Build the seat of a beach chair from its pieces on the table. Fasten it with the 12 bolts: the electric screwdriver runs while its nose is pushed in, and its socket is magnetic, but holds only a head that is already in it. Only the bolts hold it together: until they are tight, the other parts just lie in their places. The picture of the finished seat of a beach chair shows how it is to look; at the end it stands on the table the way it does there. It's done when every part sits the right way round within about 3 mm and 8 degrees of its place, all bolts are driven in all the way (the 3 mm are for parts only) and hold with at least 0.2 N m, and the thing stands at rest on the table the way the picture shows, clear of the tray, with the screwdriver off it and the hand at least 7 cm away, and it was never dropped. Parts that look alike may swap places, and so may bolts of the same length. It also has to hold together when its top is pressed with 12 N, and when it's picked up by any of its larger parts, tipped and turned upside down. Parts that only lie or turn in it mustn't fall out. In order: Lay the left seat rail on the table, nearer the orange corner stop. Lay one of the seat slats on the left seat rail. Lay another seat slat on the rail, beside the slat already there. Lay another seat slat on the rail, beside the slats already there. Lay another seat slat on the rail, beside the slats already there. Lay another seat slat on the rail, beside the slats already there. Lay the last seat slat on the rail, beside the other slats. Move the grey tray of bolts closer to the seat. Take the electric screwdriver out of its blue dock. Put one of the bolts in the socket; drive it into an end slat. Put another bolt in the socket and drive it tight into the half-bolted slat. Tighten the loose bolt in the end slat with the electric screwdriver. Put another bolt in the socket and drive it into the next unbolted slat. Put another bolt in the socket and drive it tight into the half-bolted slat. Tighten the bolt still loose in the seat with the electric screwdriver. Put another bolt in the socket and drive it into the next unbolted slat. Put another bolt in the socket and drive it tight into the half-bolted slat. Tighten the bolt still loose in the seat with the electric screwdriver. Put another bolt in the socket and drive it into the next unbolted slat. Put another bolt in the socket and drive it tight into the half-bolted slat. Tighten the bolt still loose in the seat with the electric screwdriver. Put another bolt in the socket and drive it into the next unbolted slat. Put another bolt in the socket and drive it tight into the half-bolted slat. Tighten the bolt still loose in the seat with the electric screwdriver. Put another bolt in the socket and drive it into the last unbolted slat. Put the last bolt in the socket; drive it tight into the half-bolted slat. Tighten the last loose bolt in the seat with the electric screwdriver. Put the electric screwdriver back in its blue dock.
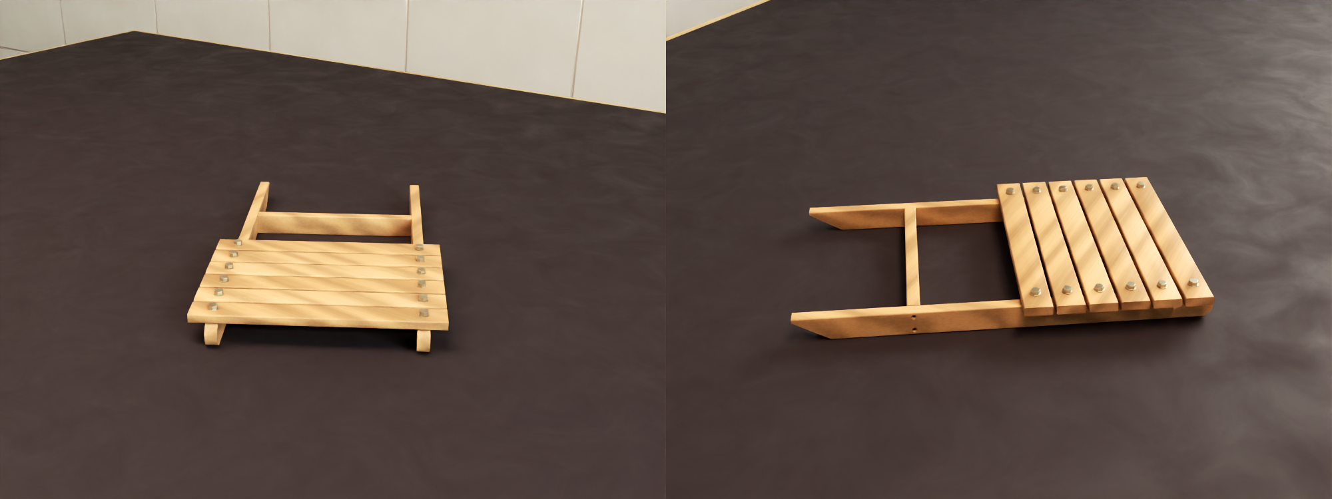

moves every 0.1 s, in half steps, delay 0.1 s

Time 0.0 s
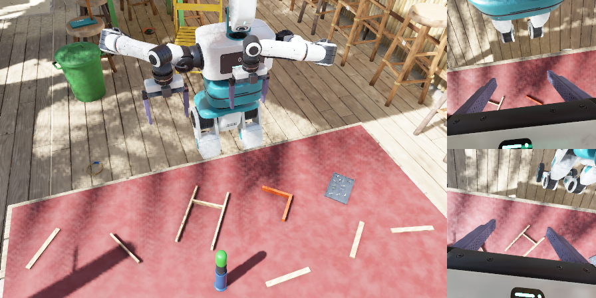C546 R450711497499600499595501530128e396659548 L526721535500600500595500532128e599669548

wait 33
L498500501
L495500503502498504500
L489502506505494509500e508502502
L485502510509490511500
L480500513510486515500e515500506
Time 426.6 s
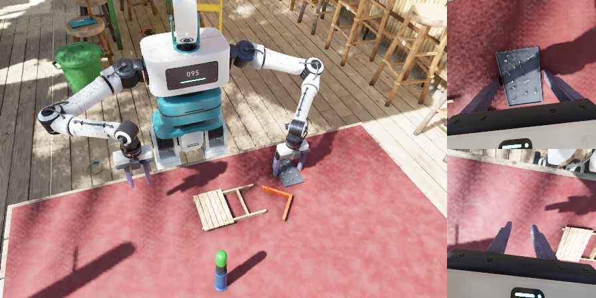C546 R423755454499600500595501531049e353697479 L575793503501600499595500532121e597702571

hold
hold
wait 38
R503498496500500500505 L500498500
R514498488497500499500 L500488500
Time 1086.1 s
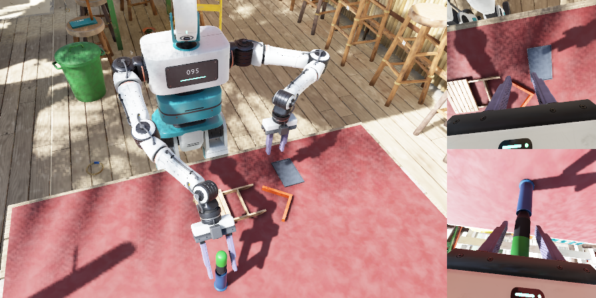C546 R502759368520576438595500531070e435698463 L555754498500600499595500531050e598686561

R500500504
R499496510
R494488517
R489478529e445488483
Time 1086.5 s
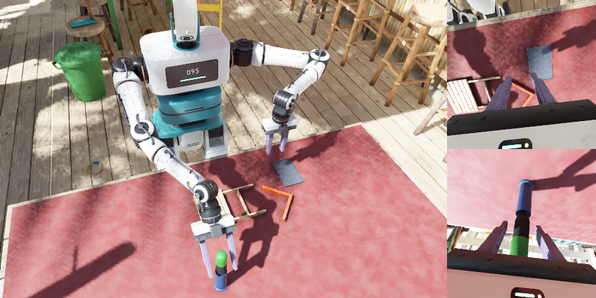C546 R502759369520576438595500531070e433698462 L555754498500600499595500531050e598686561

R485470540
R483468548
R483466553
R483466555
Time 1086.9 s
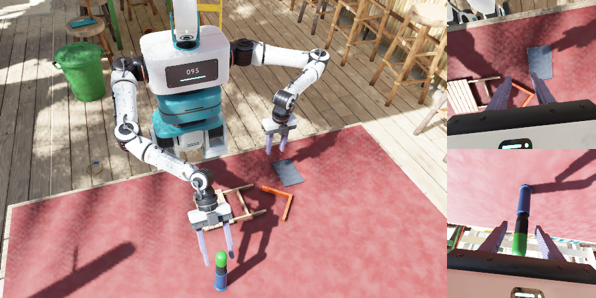C546 R499753377520576438595500531070e420696458 L555754498500600499595500531050e598686561

R484470550
R487480539
R493488524
R497494511
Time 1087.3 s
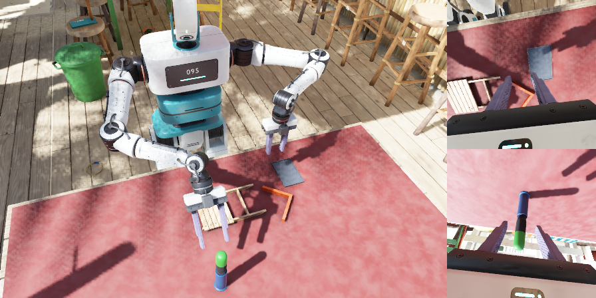C546 R495747388520576438595500531070e410694457 L555754498500600499595500531050e598686561

hold
hold
hold
hold
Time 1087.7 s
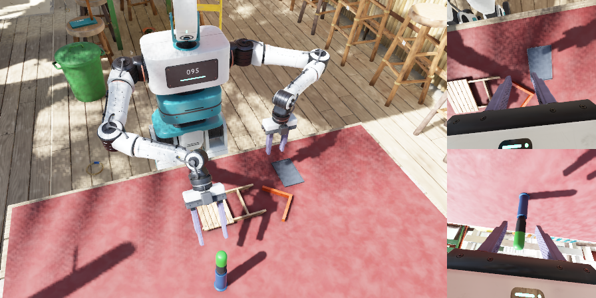C546 R495746389520576438595500531070e409694457 L555754498500600499595500531050e598686561

hold
hold
hold
hold
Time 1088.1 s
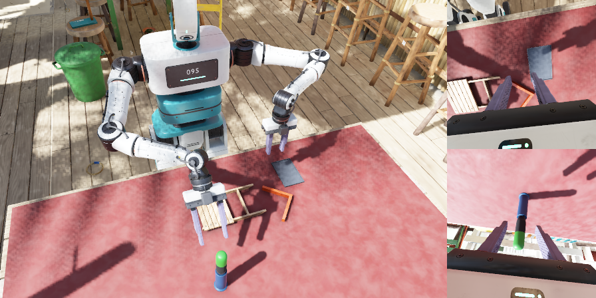C546 R495746389520576438595500531070e410694457 L555754498500600499595500531050e598686561

hold
hold
hold
hold
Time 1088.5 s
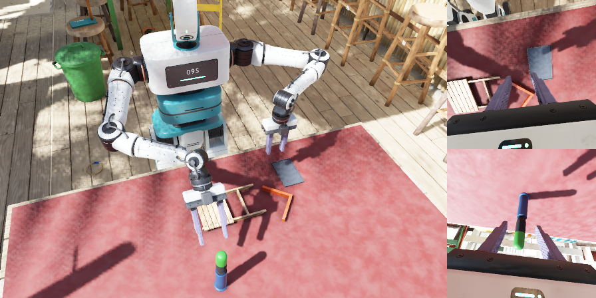C546 R495746389520576438595500531070e410694457 L555754498500600499595500531050e598686561

done
